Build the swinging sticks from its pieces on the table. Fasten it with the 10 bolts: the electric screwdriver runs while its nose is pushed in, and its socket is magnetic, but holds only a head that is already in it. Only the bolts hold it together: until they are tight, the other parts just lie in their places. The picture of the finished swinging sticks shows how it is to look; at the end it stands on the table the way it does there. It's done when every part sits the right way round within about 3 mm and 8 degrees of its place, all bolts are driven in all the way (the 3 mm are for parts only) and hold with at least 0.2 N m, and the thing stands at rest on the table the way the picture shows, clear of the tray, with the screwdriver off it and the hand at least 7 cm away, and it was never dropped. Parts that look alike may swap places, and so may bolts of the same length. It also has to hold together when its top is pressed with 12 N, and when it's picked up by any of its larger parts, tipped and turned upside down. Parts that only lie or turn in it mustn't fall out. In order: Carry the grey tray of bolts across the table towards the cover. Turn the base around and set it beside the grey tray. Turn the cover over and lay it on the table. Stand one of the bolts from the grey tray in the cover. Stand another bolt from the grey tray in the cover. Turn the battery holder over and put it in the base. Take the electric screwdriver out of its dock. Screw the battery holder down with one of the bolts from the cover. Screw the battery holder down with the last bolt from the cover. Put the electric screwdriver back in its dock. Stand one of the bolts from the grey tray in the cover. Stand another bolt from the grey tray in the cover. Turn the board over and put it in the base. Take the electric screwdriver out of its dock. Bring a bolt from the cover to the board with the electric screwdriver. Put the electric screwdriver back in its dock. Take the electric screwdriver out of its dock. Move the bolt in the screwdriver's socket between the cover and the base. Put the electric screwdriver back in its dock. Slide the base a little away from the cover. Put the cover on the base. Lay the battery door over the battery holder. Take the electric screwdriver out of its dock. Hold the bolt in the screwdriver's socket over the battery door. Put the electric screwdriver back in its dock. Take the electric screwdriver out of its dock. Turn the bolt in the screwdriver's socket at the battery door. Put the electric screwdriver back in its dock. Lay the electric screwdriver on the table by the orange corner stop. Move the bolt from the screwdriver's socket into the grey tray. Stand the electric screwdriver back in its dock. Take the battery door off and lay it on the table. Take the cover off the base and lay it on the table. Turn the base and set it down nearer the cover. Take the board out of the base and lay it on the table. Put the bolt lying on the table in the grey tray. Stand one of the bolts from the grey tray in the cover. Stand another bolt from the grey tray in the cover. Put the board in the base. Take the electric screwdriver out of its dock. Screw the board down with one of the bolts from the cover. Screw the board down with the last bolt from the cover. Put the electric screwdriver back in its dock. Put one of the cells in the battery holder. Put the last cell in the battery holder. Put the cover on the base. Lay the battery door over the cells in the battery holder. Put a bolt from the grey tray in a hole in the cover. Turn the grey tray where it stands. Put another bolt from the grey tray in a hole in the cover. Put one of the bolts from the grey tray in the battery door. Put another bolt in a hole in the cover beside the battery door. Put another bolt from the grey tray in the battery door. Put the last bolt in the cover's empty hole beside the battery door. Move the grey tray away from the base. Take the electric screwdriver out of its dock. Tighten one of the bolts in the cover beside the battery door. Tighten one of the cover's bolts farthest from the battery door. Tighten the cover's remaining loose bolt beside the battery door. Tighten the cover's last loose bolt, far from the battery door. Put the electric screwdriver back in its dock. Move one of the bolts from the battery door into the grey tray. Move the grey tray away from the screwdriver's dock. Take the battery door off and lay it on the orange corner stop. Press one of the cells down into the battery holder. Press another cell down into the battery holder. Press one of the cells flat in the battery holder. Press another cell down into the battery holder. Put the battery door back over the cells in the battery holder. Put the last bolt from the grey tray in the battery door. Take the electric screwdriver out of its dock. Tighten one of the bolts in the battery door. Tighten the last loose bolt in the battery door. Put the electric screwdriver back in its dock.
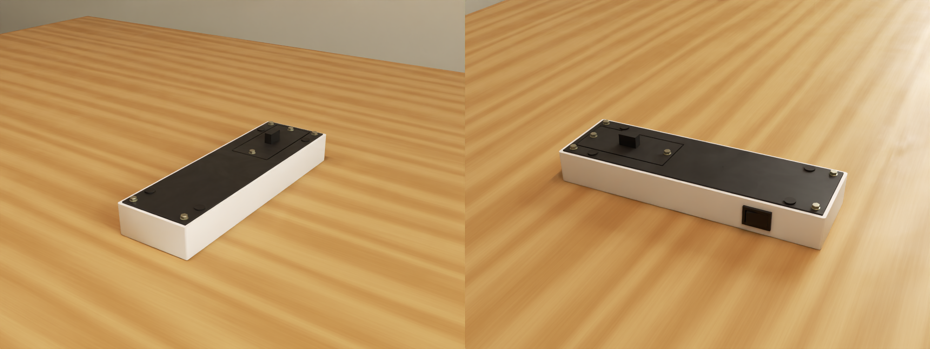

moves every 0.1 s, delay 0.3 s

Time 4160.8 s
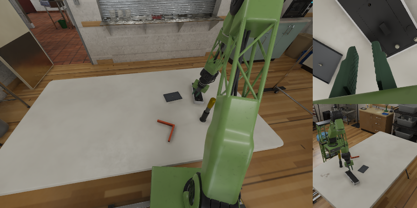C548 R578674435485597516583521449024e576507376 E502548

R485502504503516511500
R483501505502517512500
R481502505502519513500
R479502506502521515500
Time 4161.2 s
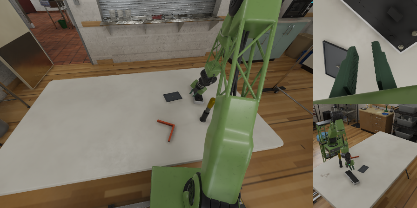C548 R573675437478594525567533433024e576508377 E502548

R478503507501522518500
R478503506501522519500
R479502506500521519500
R479502506499520520500
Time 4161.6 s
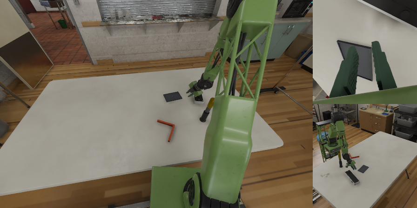C548 R564676439468588536537546419024e575510379 E502548

R480503506499519521500
R480502505498518522500
R480501504497518523500
R480503505497517523500
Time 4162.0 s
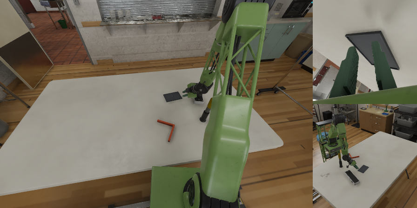C548 R555677442457577548494550414024e575515385 E502548

R479503505497515523500
R479502504496515524500
R480501505496513523500
R482501504496511522500
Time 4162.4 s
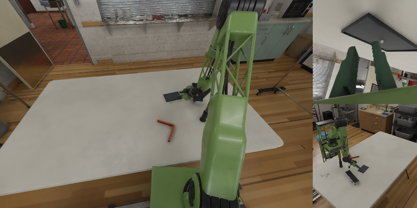C548 R546678444448562558455538419024e575523391 E502548

R486501503497509518500
R490501502498506513500
R493500501498503508500
R497500500499501504500
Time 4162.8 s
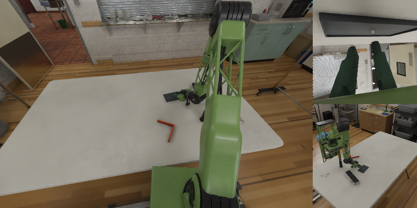C548 R537679446442547566430512430024e572532399 E502548

R499500500
hold
hold
hold
